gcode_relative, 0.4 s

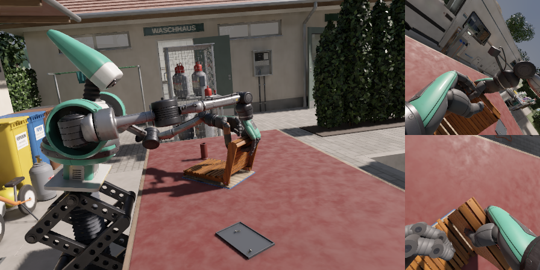R 669 -20 141, -42 33 -84, 75 -39 -53, 0, tips 27 44 121, 21 55 125, 6 52 126, -12 45 119, -27 84 110. L 642 39 224, -5 -98 -18, -100 4 6, 35, tips 23 -22 125, 21 -72 126, 4 -72 125, -12 -73 121, -30 -74 109. Base. Camera 359 -1144 481, 12 97 -22, 99 -14 -9

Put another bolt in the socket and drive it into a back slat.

T1 M100 (ring) 0.9 0.9 0.2
T2 G91 G1 X0.0 Y0.0 Z0.0 A-0.1 B-0.2 C-0.1 S35.5
